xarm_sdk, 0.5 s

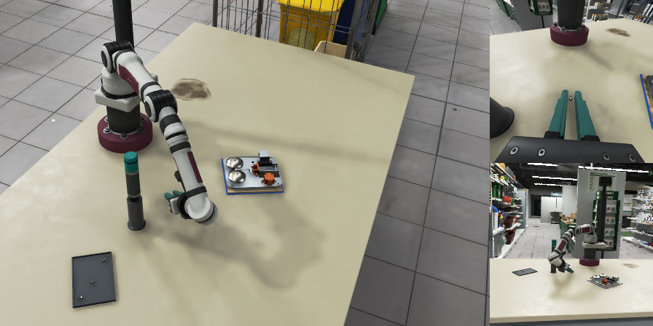R 266 -197 782, -64 56 -53, 65 76 0, 13. Camera 786 -1160 1820, -24 73 -64, 93 36 7
arm.set_servo_cartesian([266.5, -197.4, 781.6, 179.5, -58.0, 139.5])
arm.set_gripper_position(140)

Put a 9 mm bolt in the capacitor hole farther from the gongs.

arm.set_servo_cartesian([266.6, -196.8, 775.5, 179.5, -57.9, 140.0])
